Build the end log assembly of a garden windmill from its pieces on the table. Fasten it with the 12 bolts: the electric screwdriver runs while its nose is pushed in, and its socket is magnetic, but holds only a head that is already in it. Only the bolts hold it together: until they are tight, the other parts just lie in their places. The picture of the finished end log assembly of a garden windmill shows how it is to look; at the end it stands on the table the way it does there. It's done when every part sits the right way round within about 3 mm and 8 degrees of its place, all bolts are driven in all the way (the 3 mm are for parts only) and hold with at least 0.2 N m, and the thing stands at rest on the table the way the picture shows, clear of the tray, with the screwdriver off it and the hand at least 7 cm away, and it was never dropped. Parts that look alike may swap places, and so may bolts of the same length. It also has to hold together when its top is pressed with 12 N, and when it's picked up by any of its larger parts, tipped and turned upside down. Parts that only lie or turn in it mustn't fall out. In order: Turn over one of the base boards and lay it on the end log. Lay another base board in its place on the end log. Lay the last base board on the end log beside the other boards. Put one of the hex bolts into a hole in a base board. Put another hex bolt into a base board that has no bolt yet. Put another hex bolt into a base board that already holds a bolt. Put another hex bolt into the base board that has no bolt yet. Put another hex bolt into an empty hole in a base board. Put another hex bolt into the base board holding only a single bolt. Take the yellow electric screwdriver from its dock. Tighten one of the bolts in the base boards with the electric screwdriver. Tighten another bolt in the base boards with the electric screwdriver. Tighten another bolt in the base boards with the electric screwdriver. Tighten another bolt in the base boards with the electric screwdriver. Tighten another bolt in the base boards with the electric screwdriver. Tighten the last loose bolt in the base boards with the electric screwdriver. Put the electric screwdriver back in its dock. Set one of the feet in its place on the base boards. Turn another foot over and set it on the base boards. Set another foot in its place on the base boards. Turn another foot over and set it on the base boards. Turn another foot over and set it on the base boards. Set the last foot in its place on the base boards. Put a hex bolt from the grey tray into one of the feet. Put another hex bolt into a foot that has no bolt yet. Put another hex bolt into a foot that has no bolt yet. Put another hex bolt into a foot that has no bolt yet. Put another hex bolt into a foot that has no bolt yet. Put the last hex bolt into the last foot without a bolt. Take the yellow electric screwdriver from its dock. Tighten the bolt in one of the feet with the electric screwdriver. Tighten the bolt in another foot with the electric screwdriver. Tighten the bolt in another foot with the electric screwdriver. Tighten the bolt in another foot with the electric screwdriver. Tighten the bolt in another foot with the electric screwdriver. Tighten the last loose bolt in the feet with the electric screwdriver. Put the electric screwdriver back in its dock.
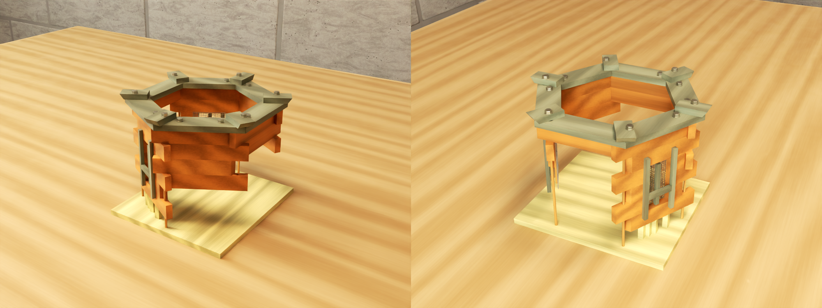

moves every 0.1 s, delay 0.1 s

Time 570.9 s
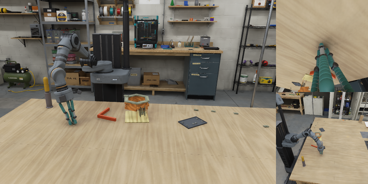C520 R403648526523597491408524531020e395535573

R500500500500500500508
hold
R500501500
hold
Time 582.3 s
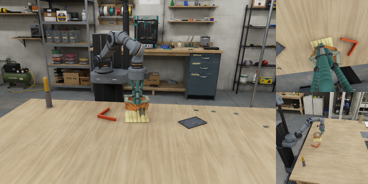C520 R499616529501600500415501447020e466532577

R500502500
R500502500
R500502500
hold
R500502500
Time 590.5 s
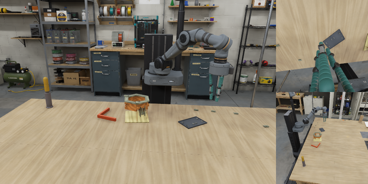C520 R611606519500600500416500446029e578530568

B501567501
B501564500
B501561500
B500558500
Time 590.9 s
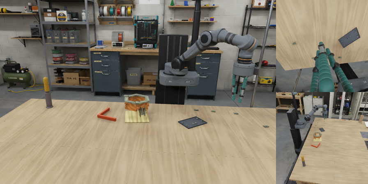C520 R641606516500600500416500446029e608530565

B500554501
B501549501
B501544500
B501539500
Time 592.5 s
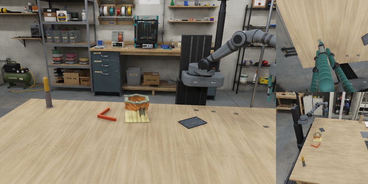C520 R685606513500600500416500446029e651530561

hold
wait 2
R500500500500500500503
R500499500
R500496500
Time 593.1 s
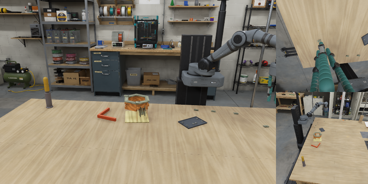C520 R685606513500600500416500446030e652530561

R501506499
R501523499500499500500
R502538500
R502545500500499500500
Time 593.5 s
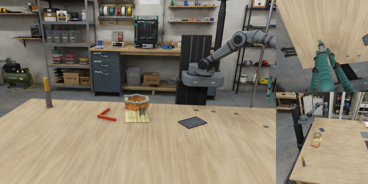C520 R685610512500600500416500446032e652531561

R502545500
R501542499499499499500
R501538500
R500532500
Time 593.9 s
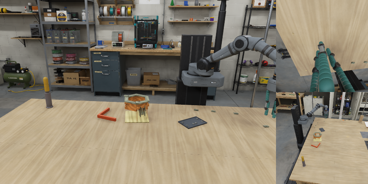C520 R686630512500600500417500444032e653537558

R501524500500499500500
R502517499
R502510500
hold
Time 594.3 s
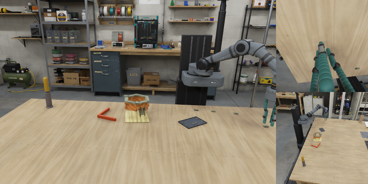C520 R686641512500600500417500444032e655542555

hold
hold
hold
hold
hold
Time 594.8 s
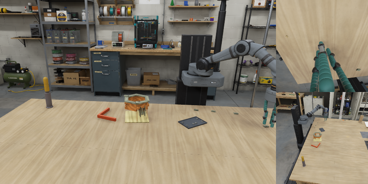C520 R686642512500600500417500444032e655542555

hold
R500500500500502500500
R500501501500511500500
R500502503500521500500
R499503505500531500500
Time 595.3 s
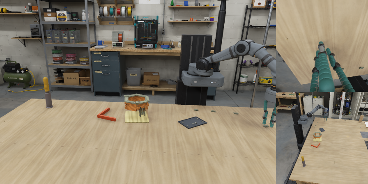C520 R686642513500600500411500453032e655542555

R499503507500538500500
R499503508500542500500
R499503508500544500500
R499504508500545500500
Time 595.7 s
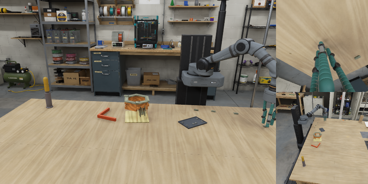C520 R686643516501600500400501510032e655540556

R499504508500545500500
R499503507500541500500
R499504505500535500500
R499508504500524500500
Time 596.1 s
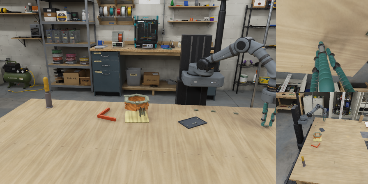C520 R686645519501600500426501567032e655538558

R499510504500513500500
R500507502
hold
hold
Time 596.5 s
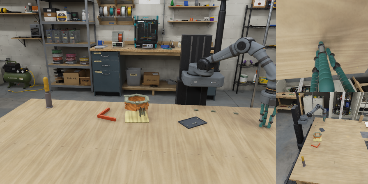C520 R686648520501600500439501579032e656539558

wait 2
R500501500
R499502500
R499503500
hold
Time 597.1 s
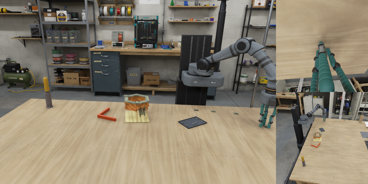C520 R685649520501600500439501579032e656539558

R500502500
R500503499
R500500500
hold
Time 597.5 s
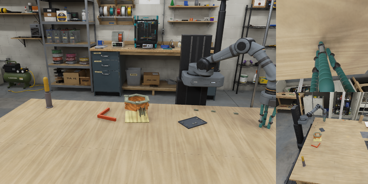C520 R685649520501600500439501579032e656540557

hold
hold
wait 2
R500500499500500500483
hold
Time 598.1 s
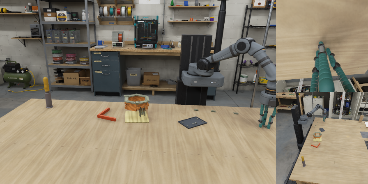C520 R685649520501600500439501579032e656539557

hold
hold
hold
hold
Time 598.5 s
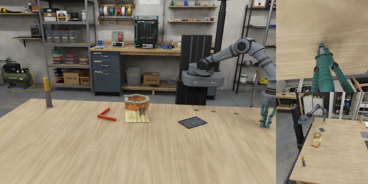C520 R685649520501600500439501579020e656540557

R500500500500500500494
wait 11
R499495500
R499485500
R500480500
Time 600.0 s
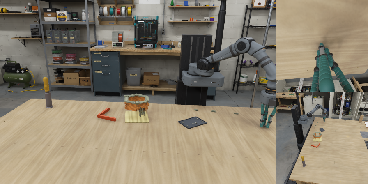C520 R685648520501600500439501579020e656539557

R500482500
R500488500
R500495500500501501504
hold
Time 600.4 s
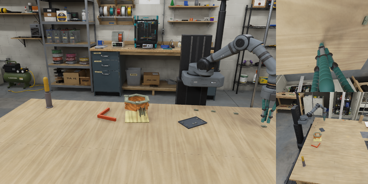C520 R685641520501600500439501579013e654535560

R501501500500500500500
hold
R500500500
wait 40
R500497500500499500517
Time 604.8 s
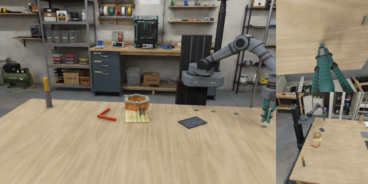C520 R685641520501600500439501579015e655535560

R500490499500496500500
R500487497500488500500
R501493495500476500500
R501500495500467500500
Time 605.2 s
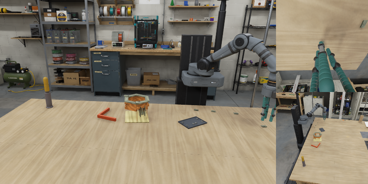C520 R685637519501600499429501570032e654534560

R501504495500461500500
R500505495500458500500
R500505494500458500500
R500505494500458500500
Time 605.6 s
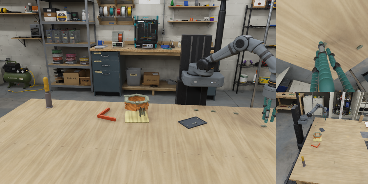C520 R685639517501600500402501518032e654536559

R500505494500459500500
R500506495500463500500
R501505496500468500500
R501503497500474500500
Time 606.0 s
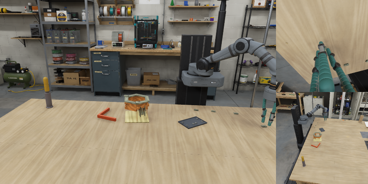C520 R686641514500600500408500461032e654539557

R500502498500481500500
R500502498500488500500
hold
R500500500500499500500
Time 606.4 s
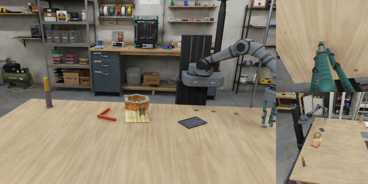C520 R686642513500600500421500439032e655541556

hold
hold
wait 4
R500500500499505500500
R499501502499513500500
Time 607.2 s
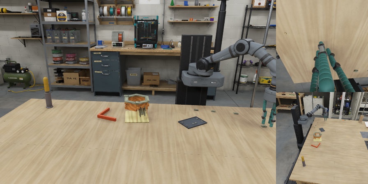C520 R686642514500600500421500439032e655541556

R498502504500522500500
R498502505500530500500
R497502505500536500500
R497503506500539500500
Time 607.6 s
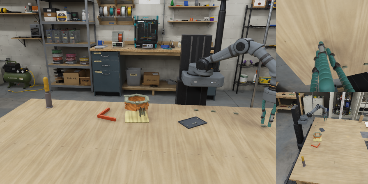C520 R685642515500600499406500466032e654540557

R497503505500540500500
R497503505500541500500
R496503505500541500500
R495503506500541500500
